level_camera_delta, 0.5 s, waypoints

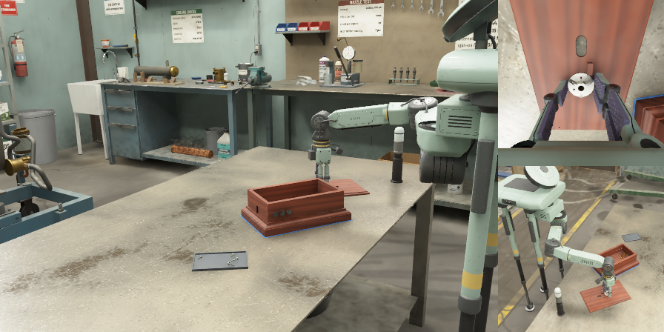R 258 569 1755, -1 100 0, 19 1 -98, 44. Base. Camera 1359, -1 27 96, 100 3 0

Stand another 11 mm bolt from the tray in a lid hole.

R500499500500500500515
